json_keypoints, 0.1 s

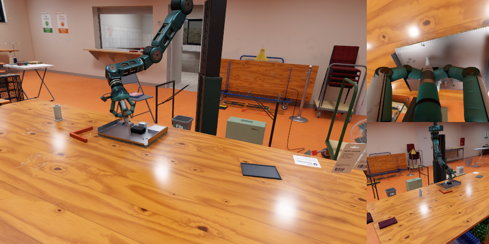R 380 350 114, -24 12 -96, 25 -95 -18, 24, tips 0 -21 135, 18 10 134, -17 10 134. Base. Camera 231 1474 494, -12 -93 -34, -99 11 5
{"arm": {"points": [408.4, 335.6, 229.3, 374.2, 371.1, 117.7, 385.1, 329.0, 109.7], "thumb": [0.0, -20.7, 134.5], "index": [17.7, 10.2, 134.0], "middle": [-17.3, 10.0, 133.5]}, "base": [0.0, 0.0, 0.000]}

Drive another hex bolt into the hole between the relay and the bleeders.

{"arm": {"points": [408.3, 335.6, 229.7, 376.1, 363.8, 116.7, 383.3, 336.2, 111.5], "thumb": [0.0, -9.7, 126.6], "index": [5.7, -1.8, 123.9], "middle": [-2.3, 1.0, 121.5]}, "base": [0.2, 0.0, 0.000]}
